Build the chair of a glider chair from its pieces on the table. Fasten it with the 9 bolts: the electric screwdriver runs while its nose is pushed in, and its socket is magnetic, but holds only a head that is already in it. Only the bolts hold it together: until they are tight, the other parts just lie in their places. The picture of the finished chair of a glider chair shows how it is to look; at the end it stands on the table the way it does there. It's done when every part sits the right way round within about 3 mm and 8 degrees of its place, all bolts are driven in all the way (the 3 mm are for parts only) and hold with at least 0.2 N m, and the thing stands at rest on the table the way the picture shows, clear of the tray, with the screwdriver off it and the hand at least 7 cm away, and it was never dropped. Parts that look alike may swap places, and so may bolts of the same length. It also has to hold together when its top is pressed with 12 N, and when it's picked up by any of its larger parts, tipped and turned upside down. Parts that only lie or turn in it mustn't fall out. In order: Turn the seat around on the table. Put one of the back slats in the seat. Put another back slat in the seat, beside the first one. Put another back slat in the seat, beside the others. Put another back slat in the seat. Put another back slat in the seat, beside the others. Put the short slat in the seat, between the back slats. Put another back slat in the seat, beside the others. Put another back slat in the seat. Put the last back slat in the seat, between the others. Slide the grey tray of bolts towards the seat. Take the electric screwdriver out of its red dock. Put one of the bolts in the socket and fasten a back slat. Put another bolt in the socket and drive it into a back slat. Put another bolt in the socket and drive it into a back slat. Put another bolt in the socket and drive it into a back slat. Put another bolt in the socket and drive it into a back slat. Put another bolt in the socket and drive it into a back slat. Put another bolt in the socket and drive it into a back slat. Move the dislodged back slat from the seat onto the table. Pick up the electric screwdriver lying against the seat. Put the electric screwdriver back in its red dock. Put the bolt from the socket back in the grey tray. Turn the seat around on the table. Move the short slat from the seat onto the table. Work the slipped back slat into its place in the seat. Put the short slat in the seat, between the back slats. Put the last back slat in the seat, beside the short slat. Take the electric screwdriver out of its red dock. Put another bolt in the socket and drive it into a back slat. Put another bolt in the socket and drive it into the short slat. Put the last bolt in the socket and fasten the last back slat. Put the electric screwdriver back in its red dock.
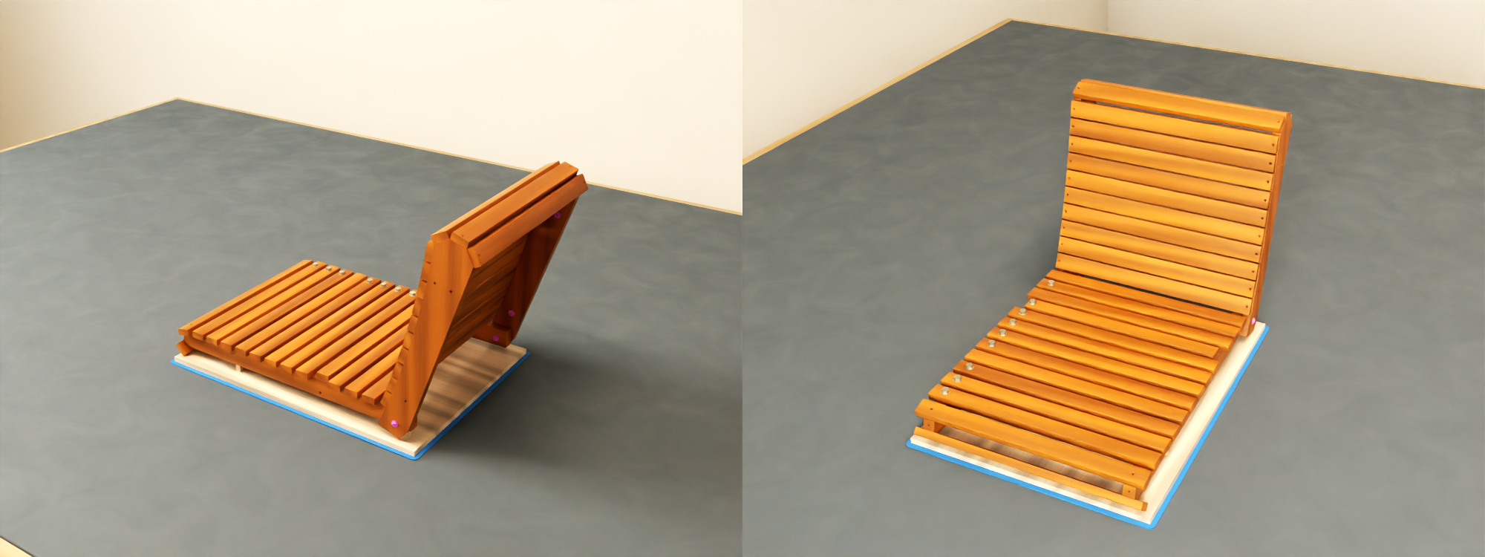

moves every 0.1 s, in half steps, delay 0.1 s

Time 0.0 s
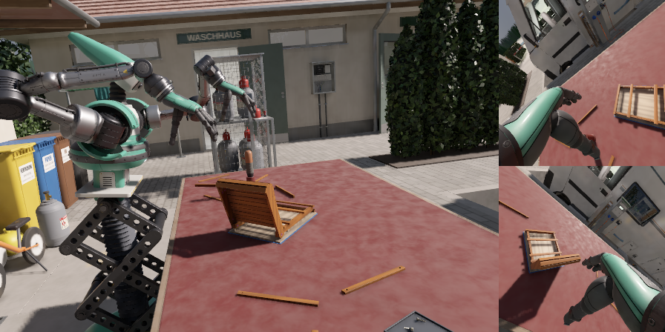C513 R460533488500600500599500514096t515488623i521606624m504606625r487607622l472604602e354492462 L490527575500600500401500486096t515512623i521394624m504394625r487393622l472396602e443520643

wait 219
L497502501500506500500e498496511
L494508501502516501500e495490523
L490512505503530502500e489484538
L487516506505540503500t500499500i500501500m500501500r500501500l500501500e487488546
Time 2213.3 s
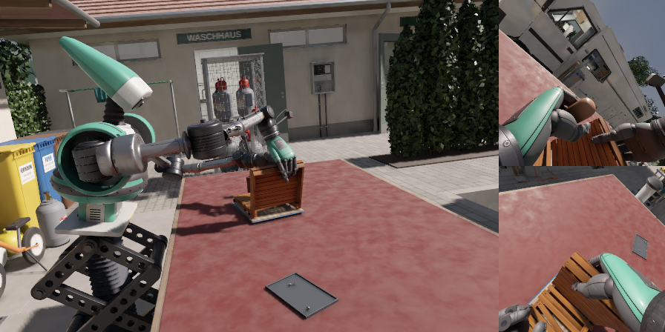C513 R529579545499593537554532422000t523543625i520565623m503550625r488554620l472603603e471532475 L529571569536500407407500464016t515468624i521437626m504437625r487437621l472434609e408584628

Rr500499499
hold
Rr500499500
Rr500498499
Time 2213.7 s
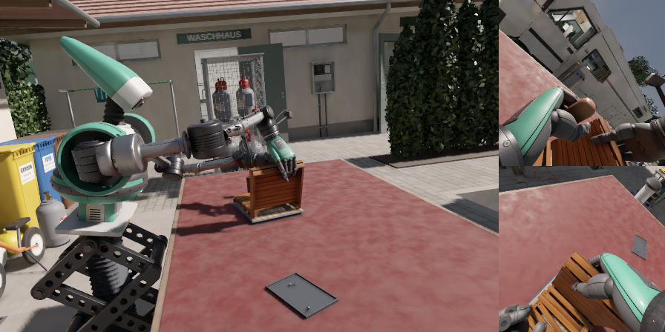C513 R529578545500593537554531422000t523543625i520566623m503550625r488554620l472603603e471532475 L529571569536500407407500464016t515468624i521437626m504437625r487437621l473434609e408584628

hold
Rr501500500
Rr500499500
hold
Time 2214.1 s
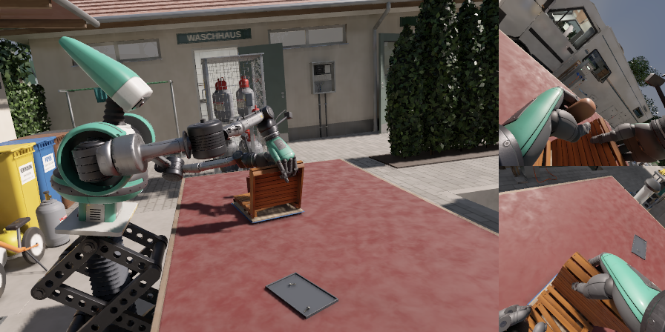C513 R529579545500593536554530421000t523542625i520566623m503549625r488552619l472603603e471532476 L529572569536500407407500464016t515468624i521437626m504437625r487437621l472434609e408584628

hold
Rr500501500
Rr500502501
Rr500501501
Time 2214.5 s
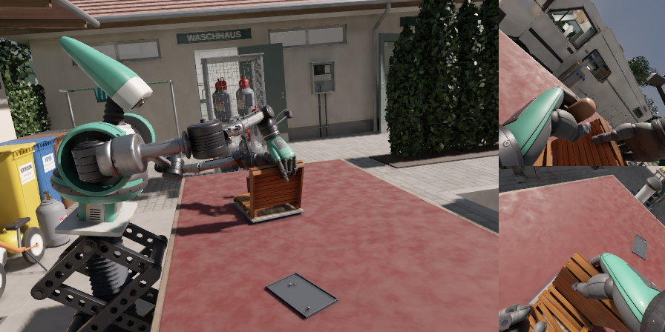C513 R529579545500593536554530421000t523543625i520565622m503549625r488553620l472603603e471532475 L529572569536500407407500464016t515468624i521437626m504437625r487437621l472434609e408584628

Rr500499500
Rr500499500
Rt499545471m502486492r500501500
Rt499546471m502485492
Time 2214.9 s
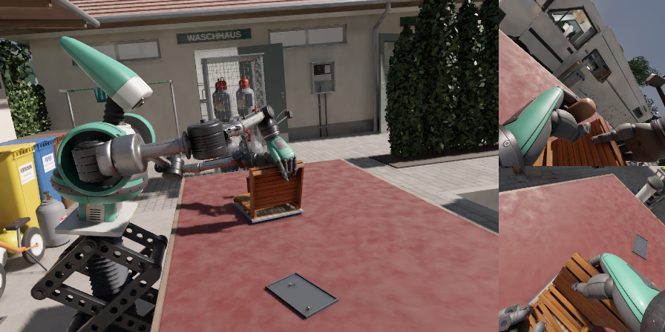C513 R529579545500593537554531422000t523543625i520565622m503550625r488553620l472603603e471533475 L529571569536500407407500464016t515468624i521437626m504437625r487437621l472434609e408584628

Rt499545472
Rr500498499
Rr501496499
hold
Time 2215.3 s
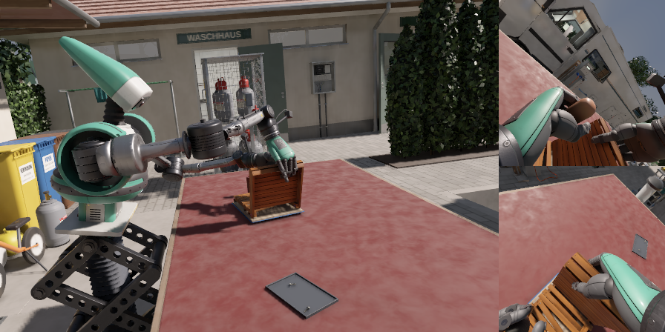C513 R529579545500593537553531422000t523543625i520565622m504550625r488555620l472603603e471532475 L529572569536500407407500464016t515468624i521437626m504437625r487437621l472434609e408584628

Rr500499500
Rr499503501
hold
Rr500501500
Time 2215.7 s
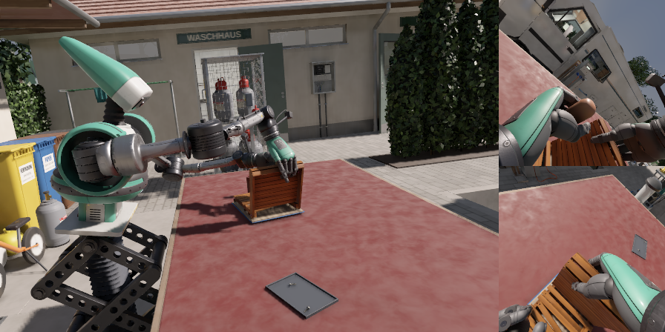C513 R529579545500593537554531421000t523543625i520565623m504550625r488553620l472603603e471532475 L529571569536500407407500464016t515468624i521437626m504437625r487437621l472434609e408584628

Rr500499500
Rr501498499
hold
Rr500501500
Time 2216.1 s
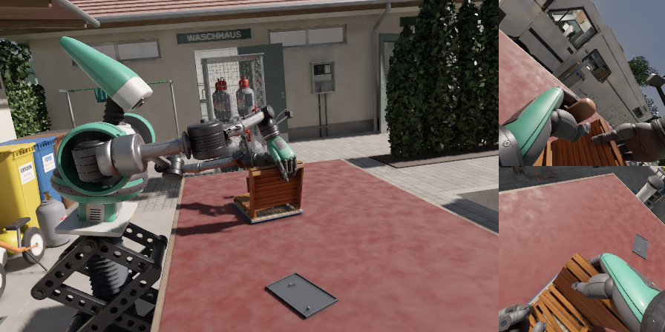C513 R529578545499593538553533422000t523543625i520566623m504550625r488554620l472603603e471532474 L529572569536500407407500464016t515468624i521437626m504437625r487437621l472434609e408584628

Rr500499500
hold
Rr500498499
Rr499500500
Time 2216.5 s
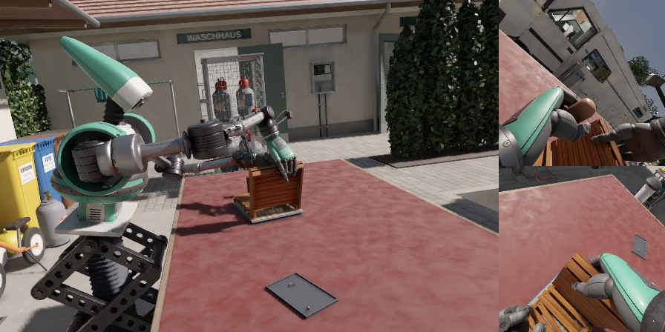C513 R529579545500593536553531421001t523542625i520567623m504551625r488553620l472603603e471532475 L529572569536500407407500464016t515468624i521437626m504437625r487437621l472434609e408584628

R500502500r500501500 L501500503
R501504498 L504500505499498502500
R501506498 L505500503
R501506498494500498500r500498499 L507500504
